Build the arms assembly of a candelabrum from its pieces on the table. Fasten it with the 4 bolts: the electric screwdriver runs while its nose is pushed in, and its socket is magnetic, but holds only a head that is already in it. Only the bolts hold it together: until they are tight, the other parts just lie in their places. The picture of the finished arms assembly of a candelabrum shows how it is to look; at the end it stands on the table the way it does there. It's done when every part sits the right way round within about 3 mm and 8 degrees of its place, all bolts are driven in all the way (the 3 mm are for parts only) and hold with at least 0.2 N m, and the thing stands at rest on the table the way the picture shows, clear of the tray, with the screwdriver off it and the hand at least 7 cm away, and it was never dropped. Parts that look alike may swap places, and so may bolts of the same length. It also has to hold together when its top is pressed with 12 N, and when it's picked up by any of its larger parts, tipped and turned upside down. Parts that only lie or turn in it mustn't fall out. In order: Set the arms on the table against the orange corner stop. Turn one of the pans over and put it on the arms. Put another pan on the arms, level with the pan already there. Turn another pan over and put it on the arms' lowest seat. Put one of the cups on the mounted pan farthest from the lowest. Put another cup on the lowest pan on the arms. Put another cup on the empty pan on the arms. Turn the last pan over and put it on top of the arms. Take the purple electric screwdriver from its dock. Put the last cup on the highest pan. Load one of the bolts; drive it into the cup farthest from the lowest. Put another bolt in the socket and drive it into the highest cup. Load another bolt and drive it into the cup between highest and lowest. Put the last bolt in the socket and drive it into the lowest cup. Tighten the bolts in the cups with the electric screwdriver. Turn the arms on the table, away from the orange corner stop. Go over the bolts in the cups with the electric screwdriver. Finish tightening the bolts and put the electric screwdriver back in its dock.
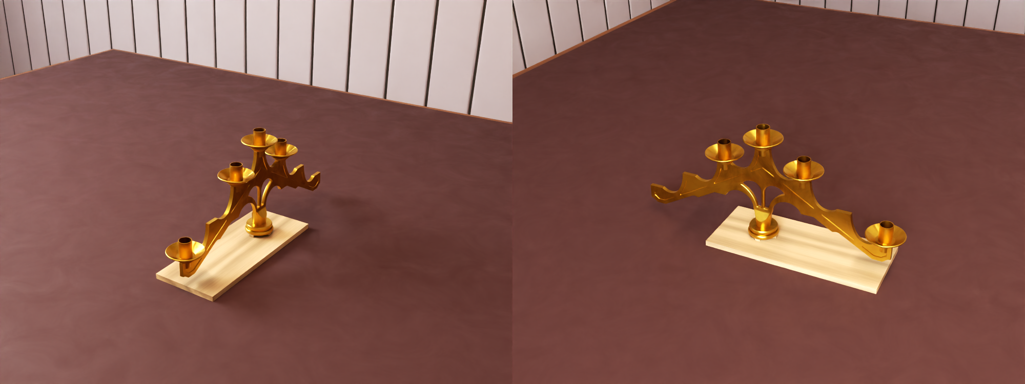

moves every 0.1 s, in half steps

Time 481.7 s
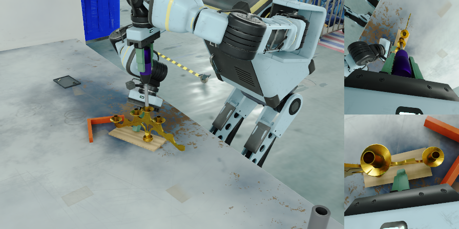C529 R469671526471584454416501554000e451623621 L480609514501600501455501411036e541571471

L499510498
hold
hold
hold
hold
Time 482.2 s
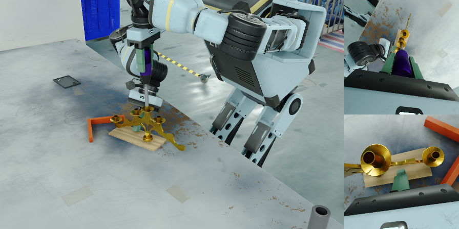C529 R469671526471584454416501554000e451623621 L480610514501600501455501411036e541571471

L499510498
hold
hold
hold
hold
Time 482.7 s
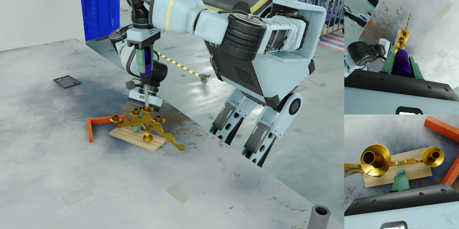C529 R469671526471584454416501554000e451623621 L480610514501600501455501411036e541571471

L497510499
hold
hold
hold
hold
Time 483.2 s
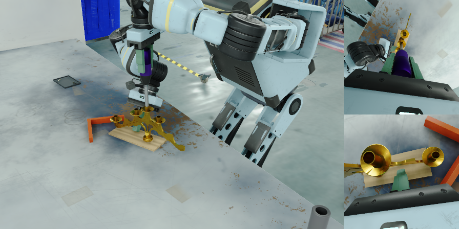C529 R469671526471584454416501554000e451623621 L480610514501600501455501411036e541572471

L499510498
hold
hold
hold
hold
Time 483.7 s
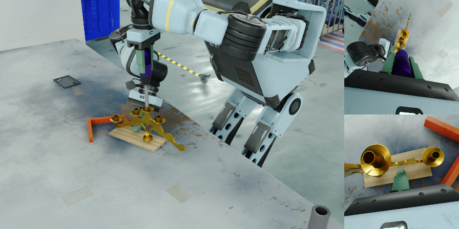C529 R469671526471584454416501554000e451623621 L480610514501600501455501411036e541572471

hold
hold
hold
hold
hold
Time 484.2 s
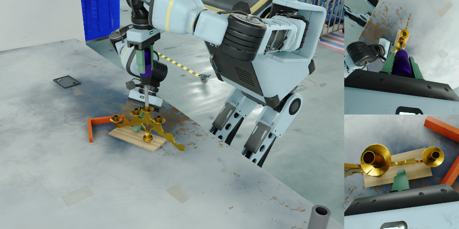C529 R469671526471584454416501554000e451623621 L480610514501600501455501411036e541572471

hold
L499504498
L499500498
L499490498
L497482499
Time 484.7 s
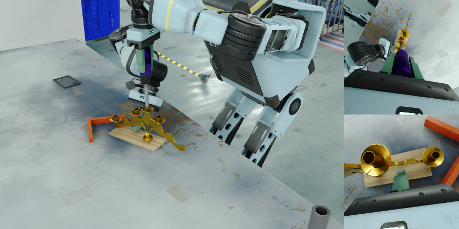C529 R469671526471584454416501554000e451623621 L480609513501600501455501411036e541571471

L500470500e504470505
L501468502e508460506
L500472500
L497482499
hold
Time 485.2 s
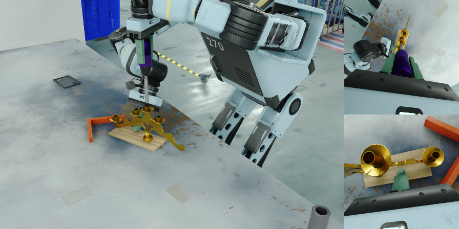C529 R469671526471584454416501554000e451623621 L480603514501600501455501411036e542565473

hold
hold
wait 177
R501510502
R499502504 L500498500503500501500
R499488515 L503498503506500506500
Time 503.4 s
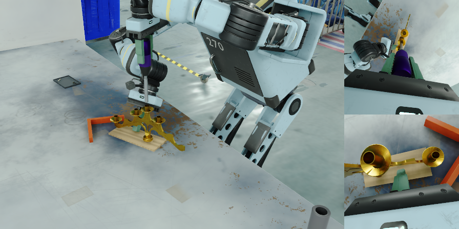C529 R469671526472584454416501554000e451623621 L480603514501600501455501411036e542565473

R494474527502502499514 L507498508515500512500
R479466545502502499511 L513496515526500521500
R463470561502502499500e479472564 L521496518538500532500e568536446
R449476570502502499500 L527494523544500538500
R442482572501504497500 L531490523549500540500
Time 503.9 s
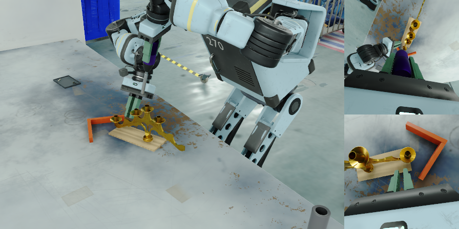C529 R461663539471585456417500555011e446617634 L484602518477593527453514413036e557573462

R435488577501504497500 L529490524547500539500
R433490577504504499500e494470589 L523488520540500533500
R430492576 L515490514529500524500
R431494571501504497500 L509494508518500515500
R430496576501504497500
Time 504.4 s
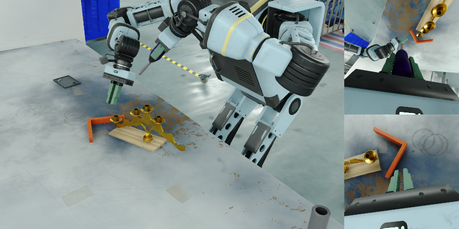C529 R442661559471587459419501558011e445610658 L489600523453571553448527419036e575586454

R433496577503504497500
R434494579e515468571 L500498500
R434494579502504499500 Le504496499
R431498578502504499500 L502498499503500501500
R430500576502504499500
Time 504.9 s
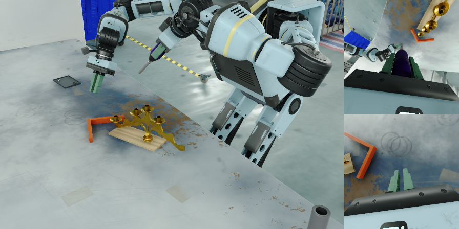C529 R425659578471588461421501561011e449602678 L489600523453570554448527419036e576586454

R433504577503504497500
R434502579
R434502579502504499500
R434502579502504499500
R437504578502504499500
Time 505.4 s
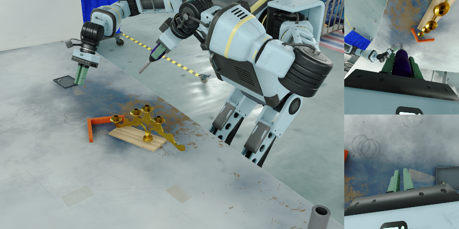C529 R404660601472589464423501564011e455599689 L489600523453569554448528419036e576586454

R438506580502504499500
R437506578502504499500
R435504577502504499500
R434506575504504499500
R435510570504504499500e493498492
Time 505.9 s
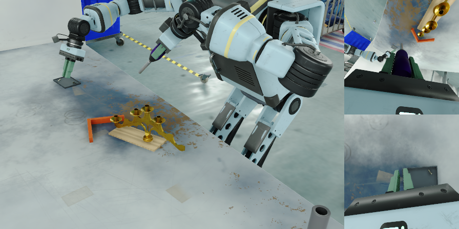C529 R387661620471590466425501566011e457598692 L489600523453569554448528419036e576586454

R440514566502504499500
R450512559
R465510541502502499500 L500498500
R479508526
R491504511
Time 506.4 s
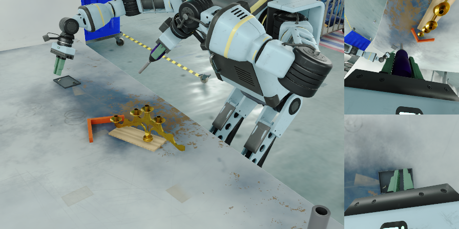C529 R373664635472591469427501568011e455599689 L489600523453569554448528419036e576586454

hold
hold
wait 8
R500502500
R500506500
R500514500500502500500
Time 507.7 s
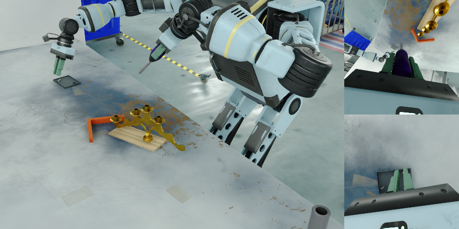C529 R373665636471591469427500568011e455599689 L489600523453569554448528419036e576586454

R498522501
R499526503500502500500
R501524502
R501518502
R500512500
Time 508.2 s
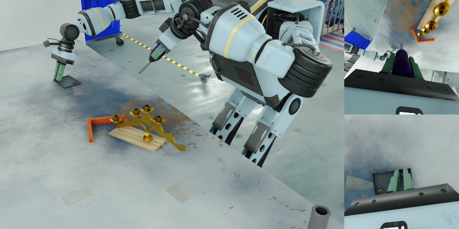C529 R373671636471591469428500569011e455602688 L489600523453569554448528419036e576586454

R500506500
R500504500
R500502500500500500489
hold
hold
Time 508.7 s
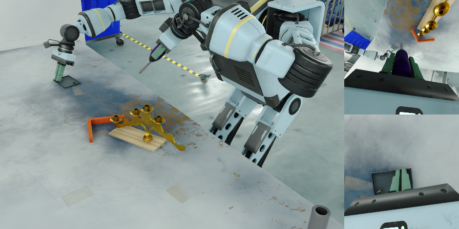C529 R373672636471591469428501569004e455602687 L489600523453569554448528419036e576586454

hold
hold
hold
hold
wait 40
R500498500
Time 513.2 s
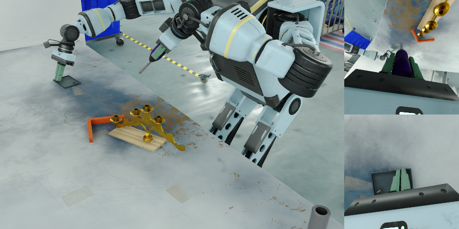C529 R373672636471591469428500569002e455602687 L489600523453569554448528419036e576586454

R500494500
R503484497499502498500
R509474491499504496500
R523468480500508494500
R540464463500516487500
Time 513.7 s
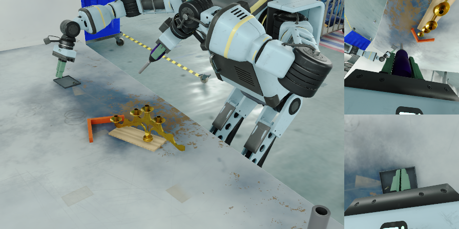C529 R375667634472591470430502572002e455600689 L489600523453569554448528419036e576587454

R554466448501522483500
R565470434499524479500
R569474429499526479500
R569474429501528478500
R569474429503530478500e481492475
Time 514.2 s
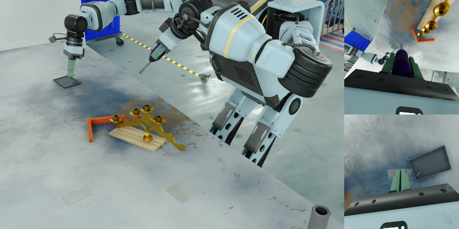C529 R395658615484596477453513587002e454598687 L489600523453569554448528419036e576586454

R569476429503530478500
R569476429504528480500
R570476430504528480500
R571474434506530479500
R570474437506530481500
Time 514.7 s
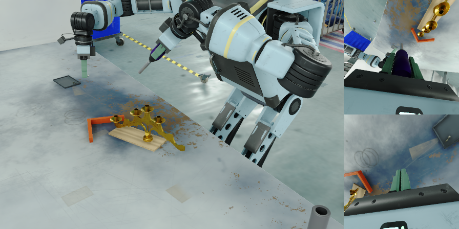C529 R412652598496599484479515597002e448598677 L489600523453569554448528419036e576587454

R569474435507528483500e478492448
R570474430509530482500
R570474426509530482500
R570478426509530482500
R569476429511530484500e482494426
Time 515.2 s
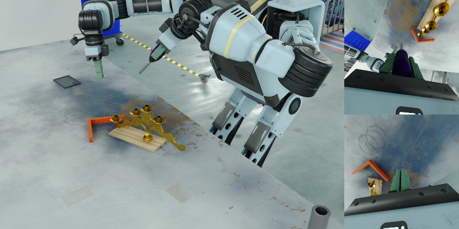C529 R433644578510599492512506599002e442597660 L489600523453569554448528419036e577586454

R570476432511530484500
R570474432512530485500
R568472433512528485500
R568470433514528485500
R572468432515530487500e501484415
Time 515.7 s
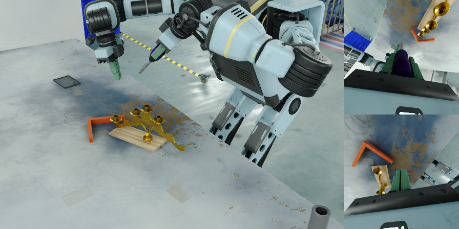C529 R453637560523597501539490592002e441595638 L489600523453569554448528419036e576586454

R572470432515528487500
R563472435513526489500
R549476446512522492500
R534484463508514493500
R520494478505508496500
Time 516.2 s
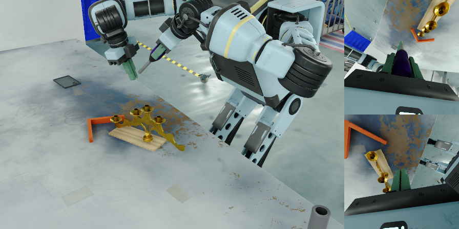C529 R467631546531595507554476581002e444592619 L489600523453569554448528419036e576586454

hold
hold
hold
hold
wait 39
R502496499
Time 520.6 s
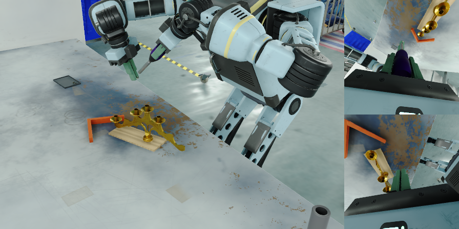C529 R467631545531595507555476580002e444592617 L489600523453569554448528419036e576587454

R503492501
R503488501
R502484499
R503484497
R504486494
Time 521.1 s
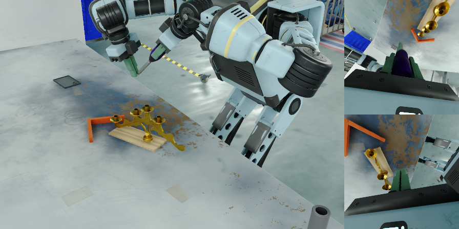C529 R468627545531595507555476580002e444590617 L489600523453569554448528419036e576587454

R503488495
R501492497
hold
hold
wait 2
Re503528497
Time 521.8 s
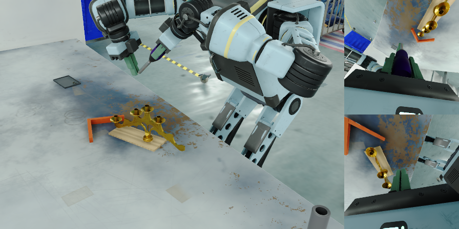C529 R469626544531595507555476580002e444590616 L489600523453569554448528419036e576587454

hold
hold
hold
R504500499
R503498497
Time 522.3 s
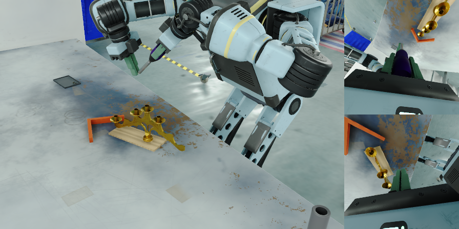C529 R469626544531595507555476580002e445593615 L489600523453569554448528419036e576587454

R503496497 L500498500497504503500
R504496494 L500498500494510508500
L499500503489516512500
L499502503487520517500
L499502503485524520500
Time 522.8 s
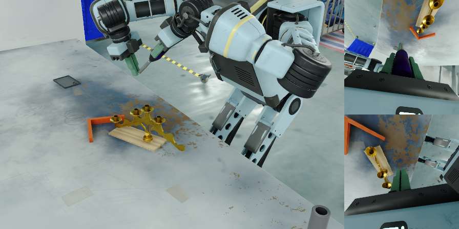C529 R469626544531595508555476580002e445593614 L489600522453570554437517424036e576587454

L499502503485526520500
L499502503484526520500
L499502504484524520500
L499502503486520515500
L499502503491514511500
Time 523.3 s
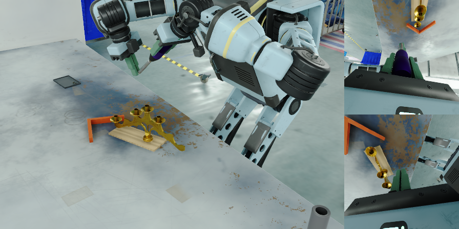C529 R469626544531595508555476580002e445593614 L489600522453570554420493440036e575588454

L499502503496508506500
hold
hold
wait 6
R502496499 L501502502499504503500
L501502502496508508500
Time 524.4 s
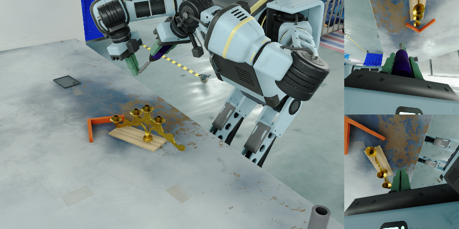C529 R469626544531595508555476580002e445593614 L489599522453570554418490443036e575589454

R500494500 L499502503491514511500
L499502503487520517500
L499502503484524520500
R501496497 L501502502483524518500
L499502503483524518500
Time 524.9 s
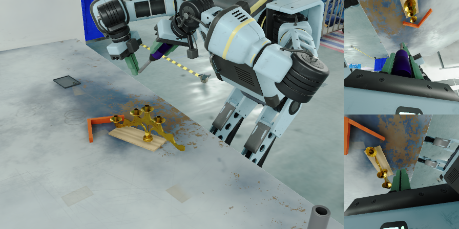C529 R469626544531595507555476580002e445593614 L489599522453569554413471461036e575590455

L499502503484526520500
L499502503484526520500
L499502503484524520500
L499502503487520517500
L499502503489516512500
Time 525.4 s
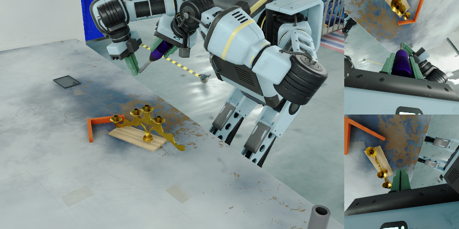C529 R469626544531595508555476580002e445593614 L489599522453570554414452487036e575592455

L499502503494510506500
hold
hold
hold
Re508540491 Le475556513
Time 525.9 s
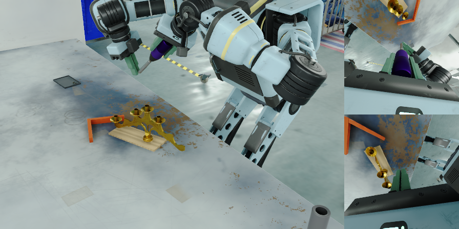C529 R469626544531595507555476580002e445593614 L489599522453570554414449492036e574592455

hold
hold
L501500502501500502500
hold
L499502503501498497500
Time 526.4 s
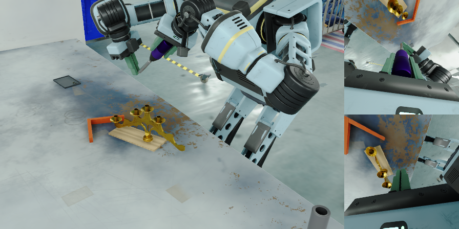C529 R469625544531595507555476580002e446598613 L489599522452570554415448492036e572599456

L499502503504494494500
L499502503509488491500
R502496499 L499502503514480485500
L499502503516476480500
L500500500518474479500
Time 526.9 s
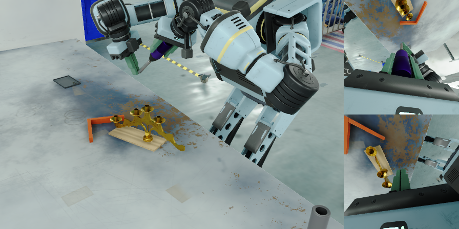C529 R469625544531595507555476580001e446597613 L489600523453570554412462472036e571598456

L500502500518474479500
L500500500516474480500
L500500500516474480500
L500500500516474480500
L500500500515476482500
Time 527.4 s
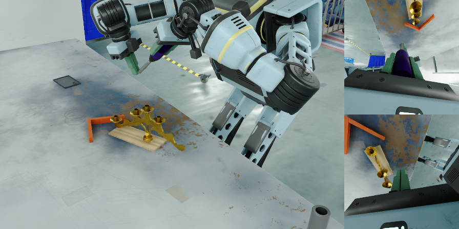C529 R469625544531595507555476580001e446597613 L489600523453569554417485447036e572598456

L500500500512482485500
L500498500508488491500
R500498500
hold
L500500500500500500500
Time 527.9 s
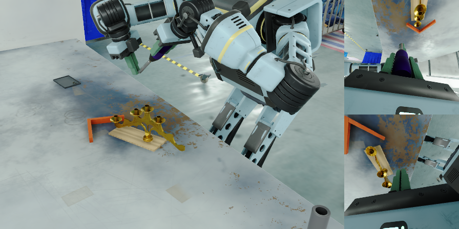C529 R469625544531595507555476580002e446597613 L489600523453569554420493440036e572597456

hold
Re508532491 Le479538513
hold
hold
L499498503500500500500
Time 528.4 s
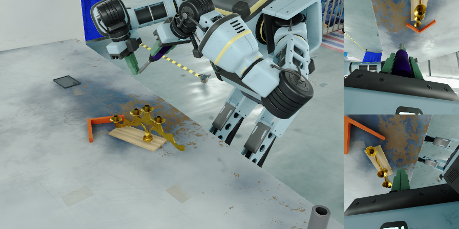C529 R469625544531595507555476580000e447601612 L489600522453569554420493440036e569602457

R502502499500500500514
R502500499499500498511 L500500500
R500500500
hold
R498498501
